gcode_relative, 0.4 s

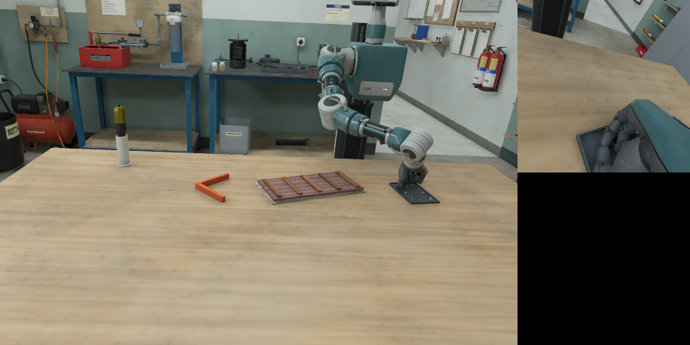R 514 25 -1, -11 -12 -99, -80 60 2, 0, tips 18 40 106, 19 53 108, 6 43 69, -10 41 61, -21 40 55. Base. Camera 1693 -481 527, -92 2 -38, 1 100 4

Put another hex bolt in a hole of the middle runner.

G91 G1 X0.2 Y-3.3 Z9.7 A0.5 B-1.0 C-1.0 S0.4
M100 (thumb) -0.5 -1.0 1.0
M100 (middle) 0.1 0.0 1.1
